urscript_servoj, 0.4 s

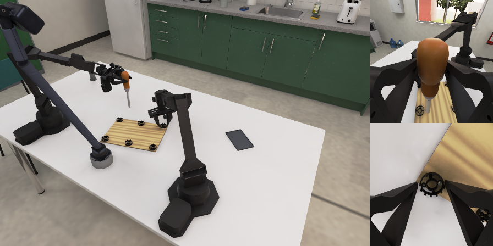R joints 50 33 82 0 66 -5, 371 -98 780, 0 0 -100, -82 58 0, 46. L joints 52 -9 117 105 27 69, 285 40 1063, 20 -96 -17, -98 -21 1, 37. Camera -491 -757 1633, 68 40 -62, 52 -86 0
servoj([0.8750, 0.5678, 1.4313, -0.0012, 1.1438, -0.0797]) # right
rq_move(79) # right
servoj([0.9031, -0.1555, 2.0489, 1.8305, 0.4713, 1.2099]) # left
rq_move(114) # left

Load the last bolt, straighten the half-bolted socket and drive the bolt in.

rq_move(104) # right
rq_move(133) # left
